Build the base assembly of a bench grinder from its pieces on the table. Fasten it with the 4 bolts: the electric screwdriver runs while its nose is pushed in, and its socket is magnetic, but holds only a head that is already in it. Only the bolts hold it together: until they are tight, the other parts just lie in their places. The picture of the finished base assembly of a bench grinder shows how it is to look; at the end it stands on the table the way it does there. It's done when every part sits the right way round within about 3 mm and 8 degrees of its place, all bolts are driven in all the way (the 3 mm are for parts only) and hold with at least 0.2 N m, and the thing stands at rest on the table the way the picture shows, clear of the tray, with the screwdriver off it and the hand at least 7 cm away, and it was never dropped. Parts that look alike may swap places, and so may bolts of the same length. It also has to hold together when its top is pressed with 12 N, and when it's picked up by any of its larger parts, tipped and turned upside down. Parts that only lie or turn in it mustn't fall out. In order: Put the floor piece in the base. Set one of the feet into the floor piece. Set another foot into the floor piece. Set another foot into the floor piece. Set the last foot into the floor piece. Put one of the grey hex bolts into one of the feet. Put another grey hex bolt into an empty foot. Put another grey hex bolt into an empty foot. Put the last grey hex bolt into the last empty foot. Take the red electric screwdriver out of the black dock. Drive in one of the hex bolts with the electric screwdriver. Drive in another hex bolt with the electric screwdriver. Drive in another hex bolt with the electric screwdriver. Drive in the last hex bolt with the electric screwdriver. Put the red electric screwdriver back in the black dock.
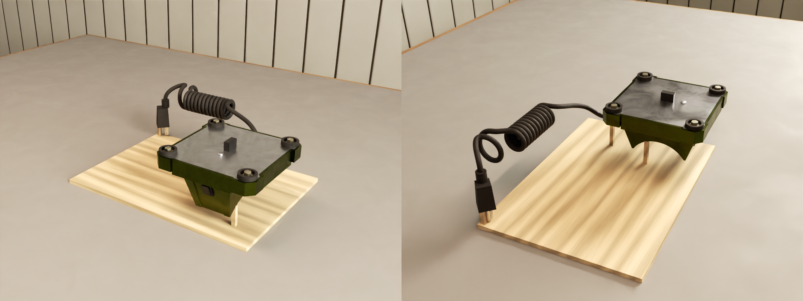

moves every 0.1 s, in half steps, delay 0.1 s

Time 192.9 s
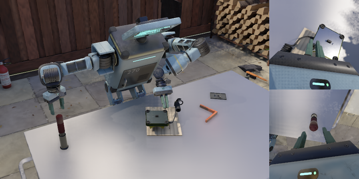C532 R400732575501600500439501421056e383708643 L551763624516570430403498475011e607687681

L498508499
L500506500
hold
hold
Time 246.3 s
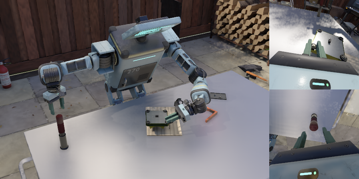C532 R400732575501600500439501421056e383707644 L548767598408533479478501598018e609742686

hold
hold
hold
hold
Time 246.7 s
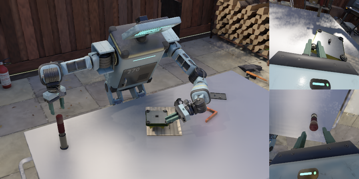C532 R400732575501600500439501421056e383707644 L548767598408533479478501598018e609742686

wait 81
L502496501
L509480508
L520466517504498500500
L532470528525490496500
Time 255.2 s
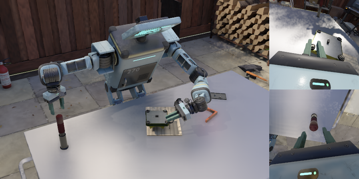C532 R400732575501600500439501421056e383707644 L549764600408533479478501598018e611741687

L542482539544484493500
L554488551553478492500
L560492559556474492500
L564492564556472492500
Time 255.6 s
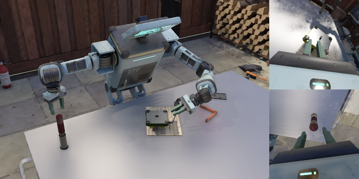C532 R400732575501600500439501421056e383707644 L559760609413544479464471589018e622735694

L566490565556468492500
L564488564555466491500e552442557
L564488564553466490500
L565492562552464491500
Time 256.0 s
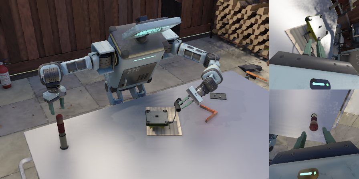C532 R400732575501600500439501421056e383707644 L574758623421558479443443559018e635724708

L569496564550462490500
L569500564547460491500
L567504563547458491500e523460563
L569510564546456490500
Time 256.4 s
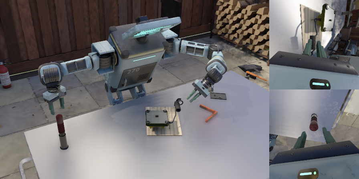C532 R400732575501600500439501421056e383707644 L588757638431570481427433515018e643714721

L570512563542454488500
L567516563541452490500
L565516559538450490500
L563520558537450489500
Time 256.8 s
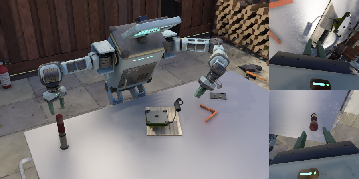C532 R400732575501600500439501421056e383707644 L603760652444581482426441467018e646708735

L563524558535448488500
L565528559533446487500e502490555
Re501502498 L565530562530446488500
L565534562529444487500
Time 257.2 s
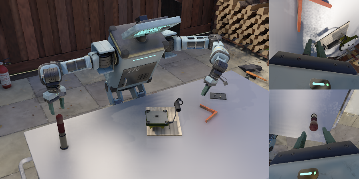C532 R400732575501600500439501421056e383707644 L617765665458589484444461427018e647706748

L563536563526444488500
L562534560522442487500e494500552
L560540559522442487500
L561538557520442486500
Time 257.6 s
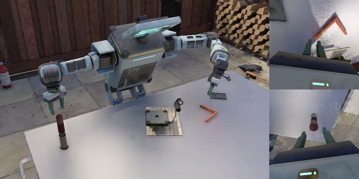C532 R400732575501600500439501421056e383707644 L631773679473595486479480404018e647707761

L560538556518440485500
L555534552514440485500
L548530545511444486500
L538524534506458490500
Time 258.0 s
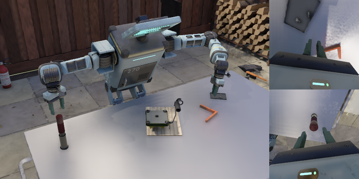C532 R400732575501600500439501421056e383707644 L643781691488599489522492403018e645709770

L530524525504474493500
L522526518502488497500
L515524514
L508514507
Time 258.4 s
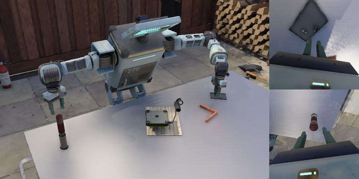C532 R400732575501600500439501421056e383707644 L649787696494599491538493408018e643711774

hold
L500500500
hold
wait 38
L510502503
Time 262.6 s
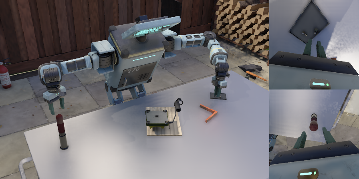C532 R400732575501600500439501421056e383707644 L650788697494599490538493408018e643711775

L524502510
L537504515500498500500
L543506518
L533512515
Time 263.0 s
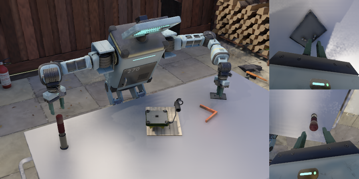C532 R400732575501600500439501421056e383707644 L656789699494599490538493408018e643711776

L518518509
L508520502
L503516499
L500512500
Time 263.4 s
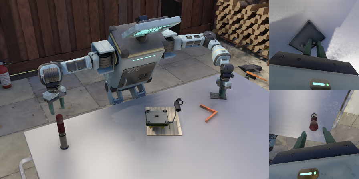C532 R400732575501600500439501421056e383707644 L660792701494599490538493408018e643712776

L500508500
hold
L500502500
hold
hold
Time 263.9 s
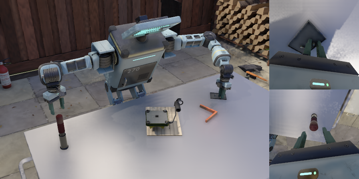C532 R400732575501600500439501421056e383707644 L660794701494599490538493408018e643712775

hold
hold
hold
hold
hold
L500502500500500500482
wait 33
L500494500
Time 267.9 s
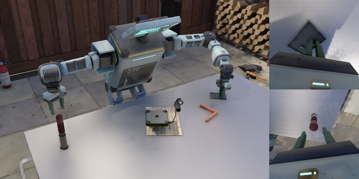C532 R400732575501600500439501421056e383707644 L660794701494599490538493408011e643712775

L501478503
L500460500
L498446499
L498446499
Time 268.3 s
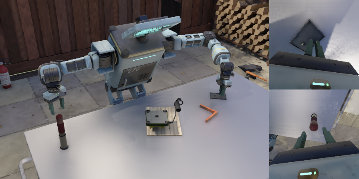C532 R400732575501600500439501421056e383707644 L660788701495599490538493408011e643711777

L501456498
L501472498
L500488500
hold
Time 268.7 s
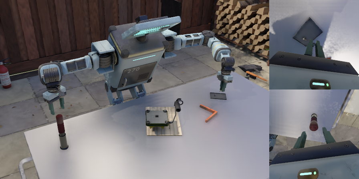C532 R400732575501600500439501421056e383707644 L660779701494599490538493408011e642710779

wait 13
L498498499
L491492492500508500500
L477482479501524498500
L460468469504542498500
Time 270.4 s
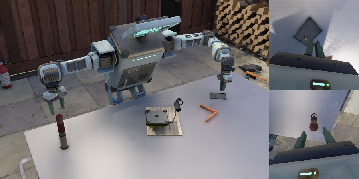C532 R400732575501600500439501421056e383707644 L657777699494599491531493405011e642710777

L442456461504560498500
L429444455504576498500
L421438457503586495500
L417434464503590495500
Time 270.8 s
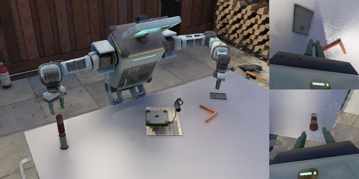C532 R400732575501600500439501421056e383707644 L643766689494600497476496403011e645708768

L418438474503592495500
L423442484500588496500
L435450492499580497500
L446458496499568497500
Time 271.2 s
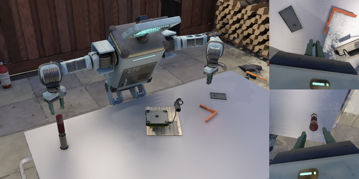C532 R400732575501600500439501421056e383707644 L628754685497600500426498433011e646705761

L459468499499554497500
L471478501499538497500
L483488501498522499500
L495496501500508500500
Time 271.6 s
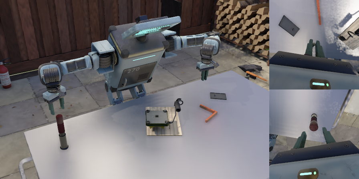C532 R400732575501600500439501421056e383707644 L619748685500600500407500464011e647703757

L500500500
hold
L500500500500500500500
hold
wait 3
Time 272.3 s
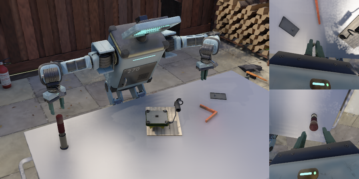C532 R400732575501600500439501421056e383707644 L619748685500600500406500466011e647703756

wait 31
B497500500
B486500500
B472501500
B462501500
B461501500
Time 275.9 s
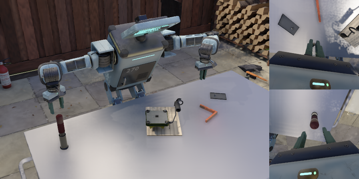C532 R398732579500600501439501421056e380707649 L617748690500600501406500466011e644703762

B471501500
hold
hold
hold
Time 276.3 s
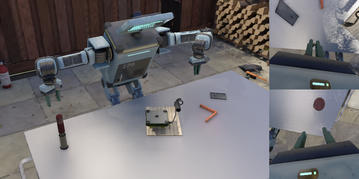C532 R392731592501600500439500421056e375707660 L611747702500600500406500466011e639703773

hold
hold
hold
hold
